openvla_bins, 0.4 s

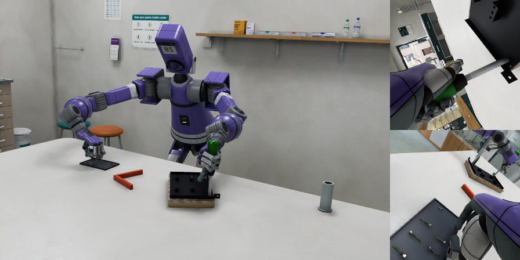R -437 130 1686, -1 98 22, 93 9 -35, 4, tips 17 34 106, 18 61 108, 7 44 74, -10 40 66. L 84 137 1273, 48 54 -70, 87 -17 47, 0, tips 65 -95 79, 21 -30 71, 5 -28 60, -11 -25 55. Base. Camera 1324, 4 -97 -23

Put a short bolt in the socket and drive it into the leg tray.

128 128 128 128 128 128 10 128 128 128 128 128 128 128 128 128 128 128 128 127 128 128 128 128 128 0 128 128 128 128 128 128 128 128 128 128 128 128 128 128 128
